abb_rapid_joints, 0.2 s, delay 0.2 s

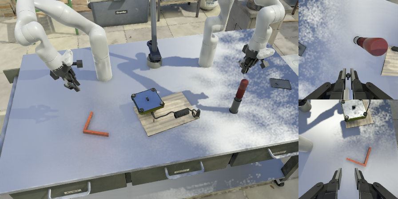R joints -88 45 -87 104 25 76 85, 360 -457 241, -1 35 -94, 100 0 -1, 31. L joints -2 12 8 108 -2 64 -4, 400 382 231, -6 -2 -100, 26 -96 0, 10. Camera 1248 -285 1064, -66 13 -74, 20 98 0
T_ROB_R: MoveAbsJ [-88.0,44.5,-87.1,103.9,25.1,75.8,85.1], vmax, fine, tool0;
T_ROB_R: g_MoveTo 31.3;
T_ROB_L: MoveAbsJ [-2.3,12.3,8.5,108.0,-2.3,63.6,-3.7], vmax, fine, tool0;
T_ROB_L: g_MoveTo 10.5;

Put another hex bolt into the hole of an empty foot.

T_ROB_L: MoveAbsJ [0.5,12.4,3.9,106.8,-0.7,64.8,6.0], vmax, fine, tool0;
T_ROB_L: g_MoveTo 5.8;
